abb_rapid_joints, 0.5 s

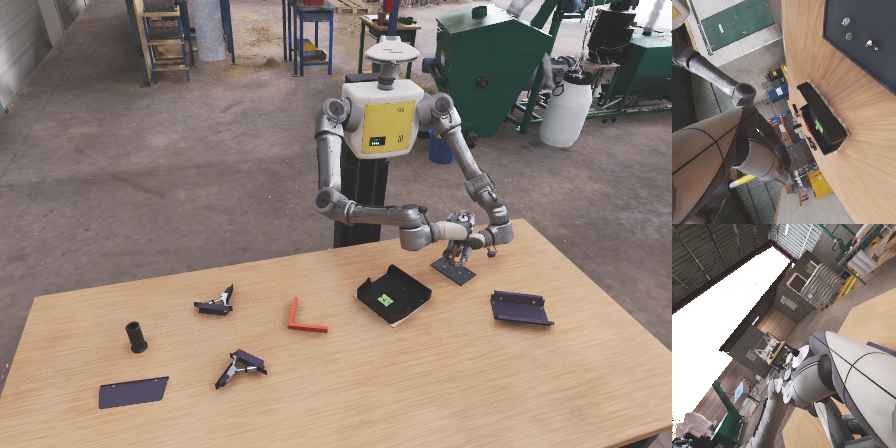R joints 51 23 -29 77 125 -56 22, 650 84 1078, -64 77 4, 77 64 2, 0, tips 22 61 117, 21 38 77, 6 37 76, -10 33 70. L joints 33 25 -19 86 104 -65 -145, 694 35 899, 65 -72 -24, 74 68 -3, 0, tips 19 -45 123, 20 -56 124, 7 -48 68, -11 -46 61. Torso joints 731. Base. Camera 1674 -729 1892, -77 26 -58, 29 95 4
T_ROB_R: MoveAbsJ [51.2,22.9,-29.3,77.0,125.1,-56.4,22.1], vmax, fine, tool0;
T_ROB_R: g_MoveTo 0.0;
T_ROB_R: Set_thumb [21.8,60.9,116.8];
T_ROB_R: Set_index [21.2,37.7,77.1];
T_ROB_R: Set_middle [5.8,36.8,76.3];
T_ROB_R: Set_ring [-9.7,33.2,70.4];
T_ROB_L: MoveAbsJ [33.0,24.8,-19.0,85.8,104.4,-64.6,-144.9], vmax, fine, tool0;
T_ROB_L: g_MoveTo 0.0;
T_ROB_L: Set_thumb [18.7,-45.3,122.9];
T_ROB_L: Set_index [19.9,-56.3,123.8];
T_ROB_L: Set_middle [7.2,-48.2,68.3];
T_ROB_L: Set_ring [-10.9,-45.9,60.8];
Set_torso [731.1];
Set_base [0.0,0.0,0.0];

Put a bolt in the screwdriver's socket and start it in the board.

T_ROB_R: MoveAbsJ [51.3,23.0,-29.4,77.2,124.9,-56.4,22.1], vmax, fine, tool0;
T_ROB_R: Set_thumb [24.2,70.8,111.4];
T_ROB_R: Set_index [21.3,48.5,60.1];
T_ROB_R: Set_middle [6.2,47.8,60.5];
T_ROB_R: Set_ring [-10.4,45.3,56.4];
T_ROB_L: MoveAbsJ [33.2,24.7,-18.9,85.4,104.4,-64.7,-145.1], vmax, fine, tool0;
T_ROB_L: Set_thumb [21.7,-51.2,119.8];
T_ROB_L: Set_index [20.6,-51.5,121.4];
T_ROB_L: Set_middle [7.2,-47.9,69.0];
T_ROB_L: Set_ring [-10.9,-45.1,61.2];
Set_base [0.0,0.1,0.0];
